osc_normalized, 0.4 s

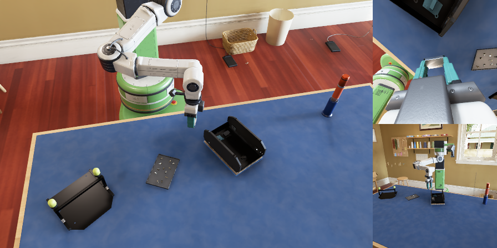R 751 -109 853, -1 0 -100, 75 -67 -1, 42. Base. Camera 1489 -557 1819, -57 33 -75, 49 87 0

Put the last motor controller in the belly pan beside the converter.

[0.362, 0.366, 0.155, 0.001, -0.001, 0.502, 0.31, 0.000, 0.000, 0.000]
